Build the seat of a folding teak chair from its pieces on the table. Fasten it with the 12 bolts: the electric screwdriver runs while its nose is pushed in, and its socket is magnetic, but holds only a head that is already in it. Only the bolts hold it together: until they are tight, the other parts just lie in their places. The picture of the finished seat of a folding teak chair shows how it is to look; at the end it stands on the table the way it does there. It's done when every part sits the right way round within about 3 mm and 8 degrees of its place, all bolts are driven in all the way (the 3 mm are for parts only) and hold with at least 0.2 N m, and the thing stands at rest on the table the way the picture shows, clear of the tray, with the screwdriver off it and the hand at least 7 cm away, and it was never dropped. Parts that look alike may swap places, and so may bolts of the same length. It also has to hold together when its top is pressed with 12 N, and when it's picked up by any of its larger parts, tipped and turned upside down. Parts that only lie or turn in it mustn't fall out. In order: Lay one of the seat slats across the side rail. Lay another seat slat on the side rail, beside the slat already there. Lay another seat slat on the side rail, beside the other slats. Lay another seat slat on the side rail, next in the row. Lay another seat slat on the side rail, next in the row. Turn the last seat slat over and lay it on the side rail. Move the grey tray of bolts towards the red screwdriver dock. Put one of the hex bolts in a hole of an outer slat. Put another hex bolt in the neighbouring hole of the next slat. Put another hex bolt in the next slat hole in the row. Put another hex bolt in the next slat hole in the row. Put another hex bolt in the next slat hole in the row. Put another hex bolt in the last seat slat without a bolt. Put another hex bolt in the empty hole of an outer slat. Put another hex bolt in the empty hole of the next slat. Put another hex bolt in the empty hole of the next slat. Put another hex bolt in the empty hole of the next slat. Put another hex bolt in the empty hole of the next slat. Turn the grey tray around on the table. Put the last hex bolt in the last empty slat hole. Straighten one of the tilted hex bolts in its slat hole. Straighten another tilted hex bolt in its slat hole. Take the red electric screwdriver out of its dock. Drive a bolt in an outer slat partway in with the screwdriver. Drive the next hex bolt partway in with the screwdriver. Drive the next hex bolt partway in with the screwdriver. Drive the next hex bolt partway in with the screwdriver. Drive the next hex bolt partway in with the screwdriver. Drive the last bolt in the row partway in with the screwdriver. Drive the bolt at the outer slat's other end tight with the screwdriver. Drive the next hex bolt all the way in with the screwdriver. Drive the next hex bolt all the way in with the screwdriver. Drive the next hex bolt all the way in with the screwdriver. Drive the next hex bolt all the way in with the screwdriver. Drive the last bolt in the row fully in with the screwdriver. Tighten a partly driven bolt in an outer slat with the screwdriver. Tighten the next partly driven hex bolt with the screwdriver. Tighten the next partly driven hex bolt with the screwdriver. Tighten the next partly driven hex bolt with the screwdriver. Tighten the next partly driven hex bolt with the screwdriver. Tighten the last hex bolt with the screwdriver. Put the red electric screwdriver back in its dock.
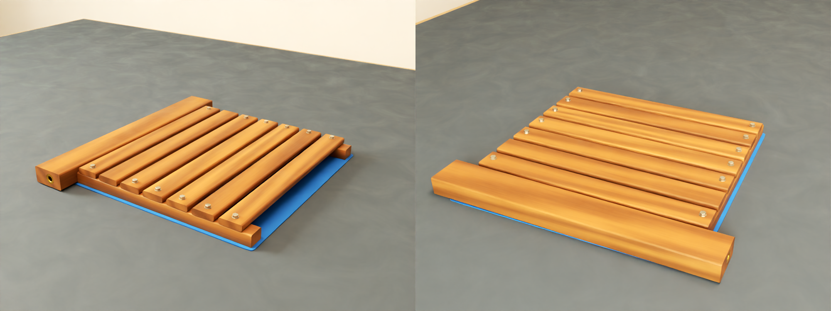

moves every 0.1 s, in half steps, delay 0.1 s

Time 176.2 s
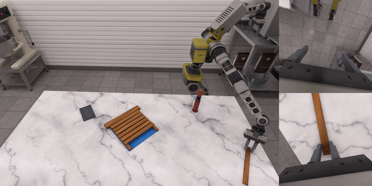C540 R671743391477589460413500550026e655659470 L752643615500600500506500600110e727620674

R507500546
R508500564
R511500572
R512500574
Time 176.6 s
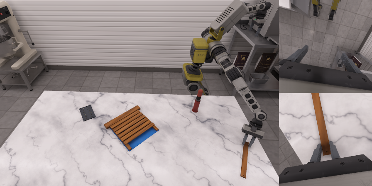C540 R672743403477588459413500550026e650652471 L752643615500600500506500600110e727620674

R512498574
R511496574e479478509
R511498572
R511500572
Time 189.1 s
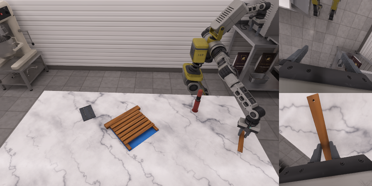C540 R665730411500600500413500549026e640650473 L752643615500600500506500600110e727620675

B483500500
B476500499
R497498501 B469500499
R496498500 B463500499
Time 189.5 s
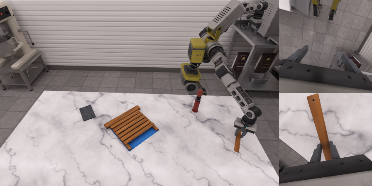C540 R658730411500600500413500549026e633650474 L745643615500600500506500600110e720620675

L498498499 B457500499
B452500499
L498500499 B447500499
L498500499 B442500498
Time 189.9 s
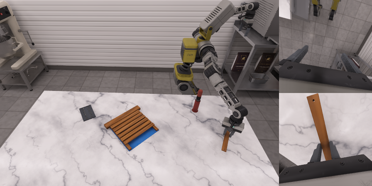C540 R638730412500600500413500550026e613650475 L727643616500600500507500600110e702620676

R498500499 B438500498
B436500498
B433500499
B431500499
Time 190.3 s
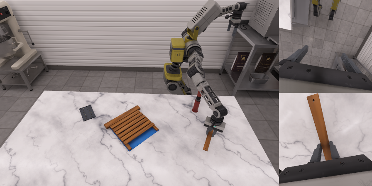C540 R610730414500600500413500550026e586650477 L699643617500600500507500600110e675620677

B430500498
B429501498
B429501498
B430500498
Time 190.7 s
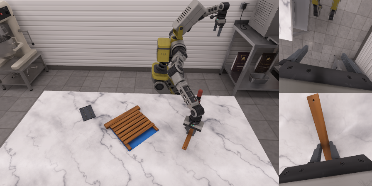C540 R578730416500600500414500550026e554650479 L668643619500600500508500600110e645620679

L501500498 B432500498
B435500499
B438500499
B441500498
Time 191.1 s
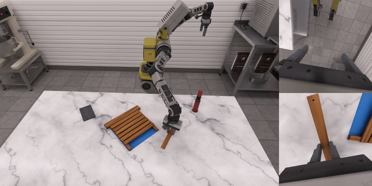C540 R546730418500600500414500551026e523650482 L638643620500600500508500600110e615620681

B444500498
B449500499
R502500501 L501500503 B455500499
B461500499
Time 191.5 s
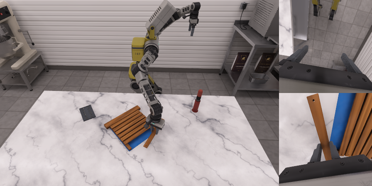C540 R521730420500600500414500551026e498650484 L613643622500600500509500600110e590620682

B467500499
B473500499
R503500499 B480500500
R504500500 L502502501 B487500500
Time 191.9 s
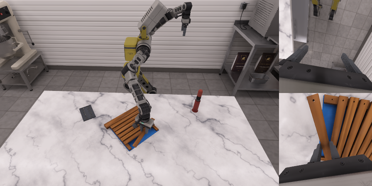C540 R505730422500600500414500552026e482650485 L598642623500600500509500600110e575620683

B494500500
hold
hold
hold
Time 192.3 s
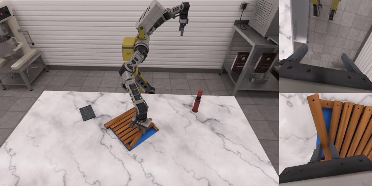C540 R502730422500600500414500552026e479650485 L595643624500600500509500600110e572620684

hold
hold
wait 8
L500500500500500500496
R507498509500490500500 L504510491494500500500e498500504
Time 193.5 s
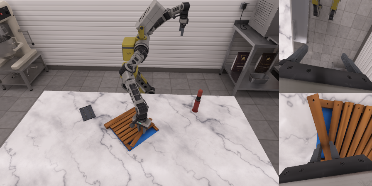C540 R502730422500600500414500552026e479650485 L595643624500600500509500600110e572620684

R516496520500478500500 L511524479487500501496e498502510
R525490534500464500500 L520540463475500503500
R532488548500450500500 L528552449466500503496
R539488557500440500500 L533562442460500503500
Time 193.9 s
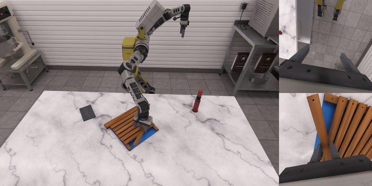C540 R505729426500600500407500537026e476647487 L597648619499599490509510599102e572622686

R543490559501438498500 L534566438457500504496
R545490558503438499500 L530568439455500503500e520564526
R545490558502436501500e488494508 L522570438454500502496
R543488557500436500500 L509572437454500502500
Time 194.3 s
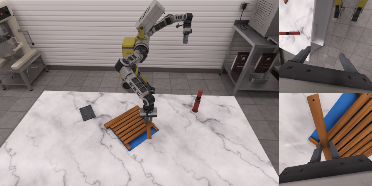C540 R515727439500600500400500491026e472643489 L604662605496591459508541591094e578635690

R545486558500436500500 L499572435453500504496
R545486560500436500500 L488568434451500503500
R545486560500438500500 L482568438451498503496
R543486559502438501500e498504499 L474566442454498502500e496588516
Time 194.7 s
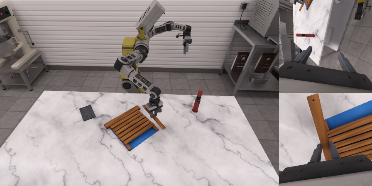C540 R525724452500600499417499444026e471641491 L604678591493571430506570571086e580654695

R543486559503436499500 L468564446455500503496
R545486560501436498500 L459560448455500503500
R545488558500436500500 L450558449457500504496
R543488557502436501500 L445556451460500503500
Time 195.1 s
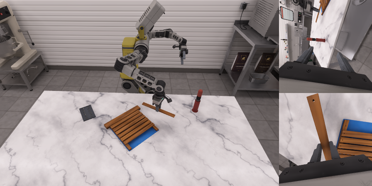C540 R534720465500600500453500412026e471642490 L597692579492543410503590543078e579674697

R543488559502438501500 L443552455460500503496
R543488559500438500500e521520487 L444548462462500502500
R545488560500436500500 L448546463466500503496
R545490558500436500500 L460538471473500502500
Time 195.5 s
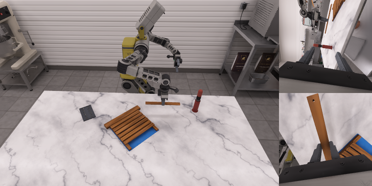C540 R544718478500600500501500400026e475644488 L585703569491514401501599514070e570699693

R545492558500438500500 L474526480482500501496
R547490559503438499500 L487514490491500501500
R547488559502436501500 L494504498497500501496
R545488560500436500500
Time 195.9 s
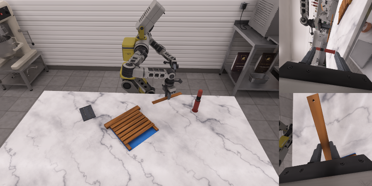C540 R554715491500600500548500412026e483650484 L579709565491500400500600500062e559715687

R543488559500438500500 L500500500500500500496
R543486557500438500500
R544486555501436498500 L500500500500500500496
R545488553501438498500
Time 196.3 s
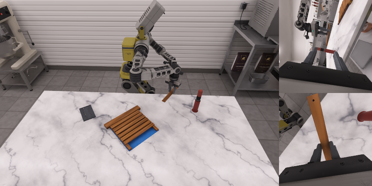C540 R564713504500600500584500445026e496658481 L578709565492499400500600499054e559715687

R544490551500444500500e570534503 L500500500500500500496
R533492540500456500500 L499500487e506494490
R521496528500470500500e537514505 L498500469500500500496
R511498515500484500500 L495500448
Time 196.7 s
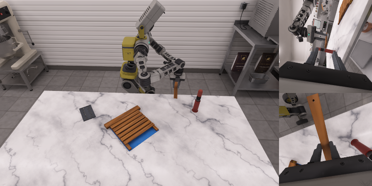C540 R573710514500600500599500485026e510665481 L578709563492499400500600499046e559715686

L494500430500500500496
L494502430
L494502441500500500496
L497502455
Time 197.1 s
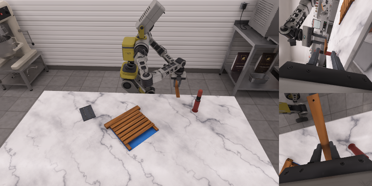C540 R575710516500600500600500492026e512666482 L577709550491499400499600499038e562715674

L499502467500500500496
L500500480
L500500494502498501496
hold
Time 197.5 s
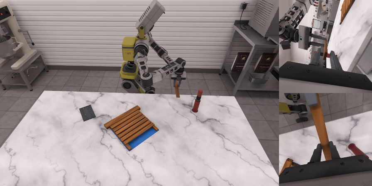C540 R575710516500600500600500492026e512666482 L577710542491499400499600499030e563715666

L499500502500500500496
hold
L500500500500500500496
hold
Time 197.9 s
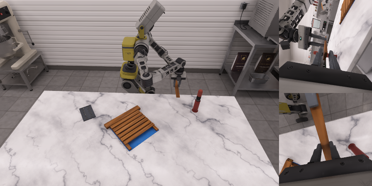C540 R575710516500600500600500492026e512666482 L576710542492499400499600499022e563714667

L500500500500500500496
hold
L500500500500500500496
hold
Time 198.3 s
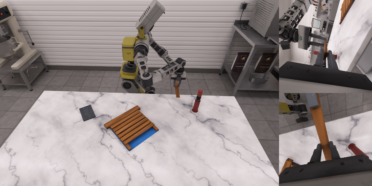C540 R575710516500600500600500492026e512666482 L577710542492499400499600500014e563714667

L500500500500500500497
hold
hold
hold
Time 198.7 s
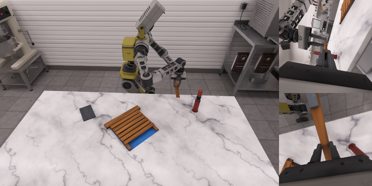C540 R575710516500600500600500492026e512666482 L577710542492499400500600500007e563714667

L500500500500500500497
L500500500500500500505
hold
hold
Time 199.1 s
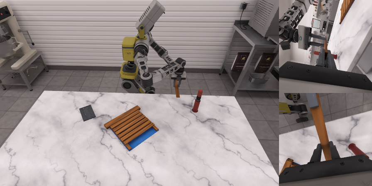C540 R575710516500600500600500492026e512666482 L577710542492500400500600500007e563714667

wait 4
R500500500500500500532
hold
L502498501
hold
hold
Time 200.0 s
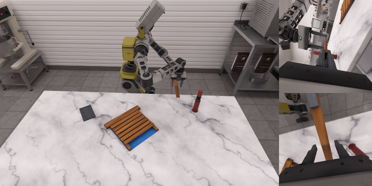C540 R575710516500600500600500492058e512666482 L577710542492500400500600500007e564714667

R499498502 L501500498498500484500
R499496502 L501500498497500460500e497508497
R499496502 L498500499495500435500
L498498499492500414500
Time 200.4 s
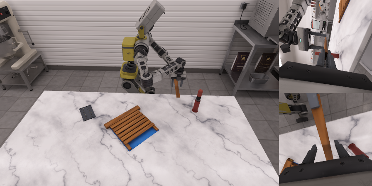C540 R574709516500600500600500492058e512666482 L577710542492500400514599499007e563715666

L498498499491500401500e482514492
R500500500 L499500502491500397500
L501500503491500397500
L500500500493500397500
